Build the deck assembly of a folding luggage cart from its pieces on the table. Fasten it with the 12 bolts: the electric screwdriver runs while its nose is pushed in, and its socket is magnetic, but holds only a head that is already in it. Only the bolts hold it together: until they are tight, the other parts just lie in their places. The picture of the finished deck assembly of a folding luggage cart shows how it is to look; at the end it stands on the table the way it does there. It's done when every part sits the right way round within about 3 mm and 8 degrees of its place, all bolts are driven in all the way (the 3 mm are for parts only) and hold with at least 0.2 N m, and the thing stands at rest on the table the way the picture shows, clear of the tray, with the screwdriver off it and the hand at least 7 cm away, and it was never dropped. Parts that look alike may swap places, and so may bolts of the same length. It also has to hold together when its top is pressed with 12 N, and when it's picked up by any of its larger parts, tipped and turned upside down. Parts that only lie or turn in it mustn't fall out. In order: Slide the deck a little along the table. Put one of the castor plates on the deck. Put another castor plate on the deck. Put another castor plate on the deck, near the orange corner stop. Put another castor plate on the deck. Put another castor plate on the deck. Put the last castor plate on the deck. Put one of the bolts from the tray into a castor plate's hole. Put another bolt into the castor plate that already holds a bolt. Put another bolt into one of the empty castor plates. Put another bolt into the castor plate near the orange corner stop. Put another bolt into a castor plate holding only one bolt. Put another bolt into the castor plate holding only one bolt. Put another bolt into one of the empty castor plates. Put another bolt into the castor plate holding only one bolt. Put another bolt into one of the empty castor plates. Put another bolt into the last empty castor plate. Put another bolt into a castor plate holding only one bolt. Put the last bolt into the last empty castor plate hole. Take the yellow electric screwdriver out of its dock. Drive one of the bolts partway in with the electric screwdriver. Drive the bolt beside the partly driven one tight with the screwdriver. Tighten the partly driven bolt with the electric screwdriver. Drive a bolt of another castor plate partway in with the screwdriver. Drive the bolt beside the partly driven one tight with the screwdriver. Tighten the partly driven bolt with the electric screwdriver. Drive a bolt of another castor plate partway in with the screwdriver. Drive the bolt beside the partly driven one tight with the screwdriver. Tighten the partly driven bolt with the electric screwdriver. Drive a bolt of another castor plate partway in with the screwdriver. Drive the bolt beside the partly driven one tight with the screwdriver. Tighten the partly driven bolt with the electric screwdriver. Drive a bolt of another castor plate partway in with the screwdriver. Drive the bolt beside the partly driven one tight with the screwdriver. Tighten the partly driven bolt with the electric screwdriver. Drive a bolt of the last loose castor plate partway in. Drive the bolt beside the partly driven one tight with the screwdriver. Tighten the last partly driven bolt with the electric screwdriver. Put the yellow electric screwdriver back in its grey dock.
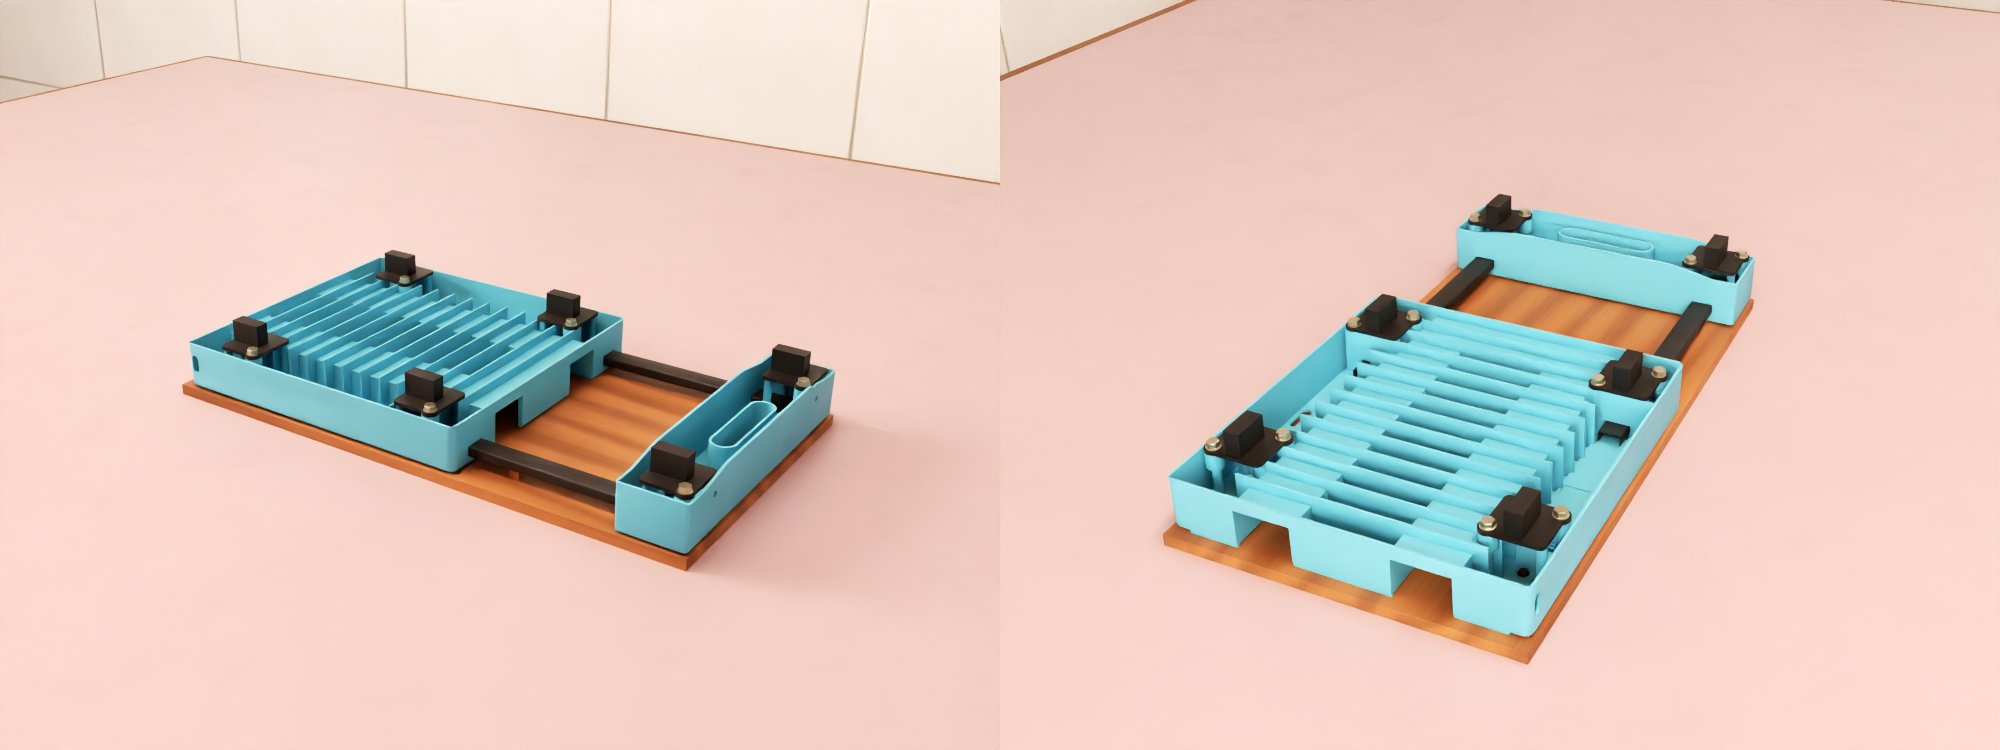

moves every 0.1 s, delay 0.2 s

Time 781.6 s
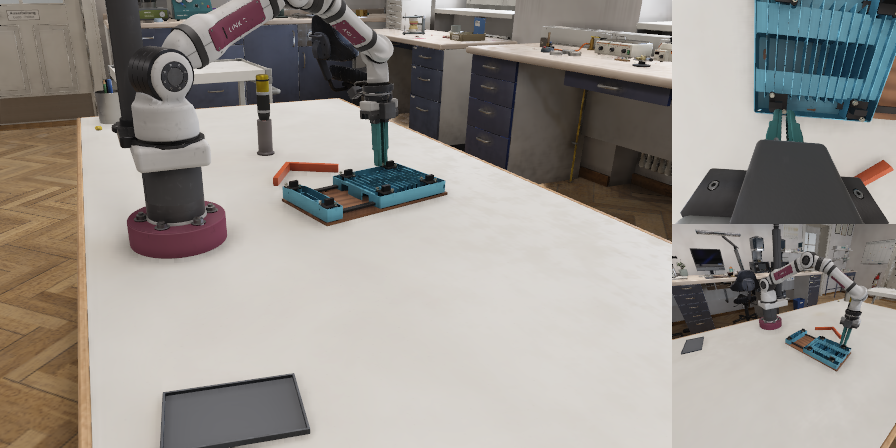C521 R526593582505600493417500444006

hold
hold
hold
hold
hold
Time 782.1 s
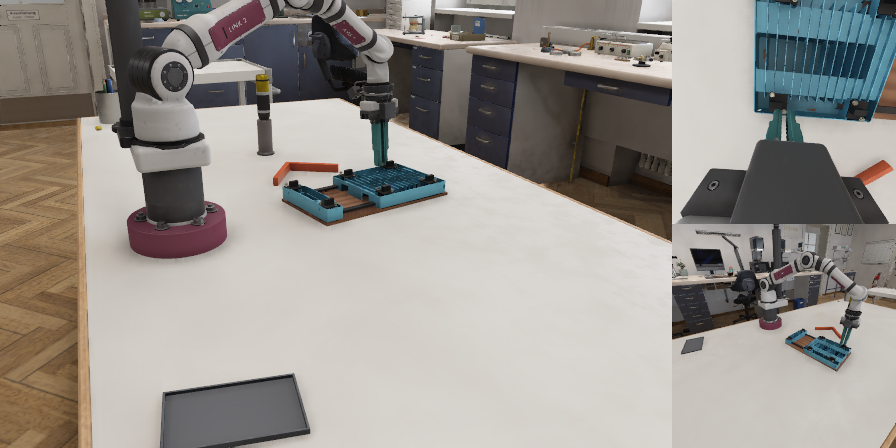C521 R526593582505600493417500444006

hold
hold
R501502498
hold
hold
R501502497
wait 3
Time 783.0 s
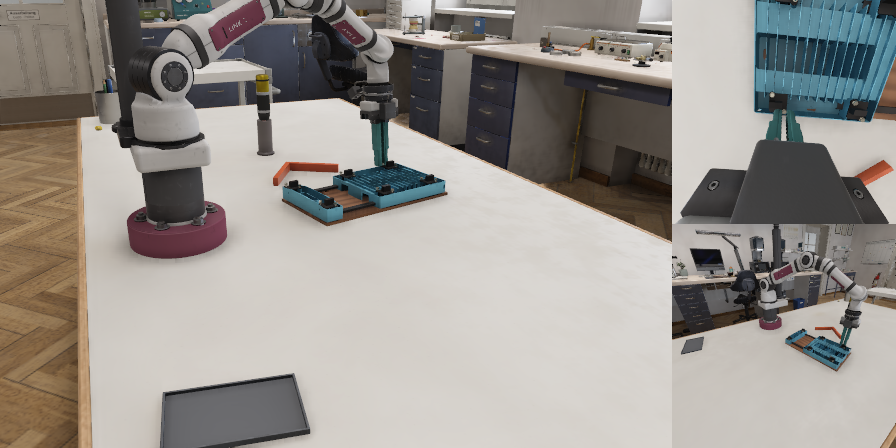C521 R526593582505600493418500443006

hold
hold
hold
hold
hold
